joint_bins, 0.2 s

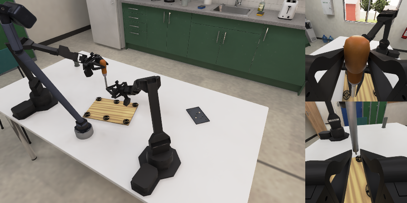R joints 53 22 109 113 46 47, 281 40 897, -9 97 -24, 100 9 -2, 16. L joints 52 -9 119 113 28 60, 282 39 1065, 21 -97 -13, -98 -21 0, 37. Camera -491 -757 1633, 68 40 -62, 52 -86 0

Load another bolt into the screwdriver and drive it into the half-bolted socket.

126 126 133 127 130 126 62 128 128 128 128 128 128 125
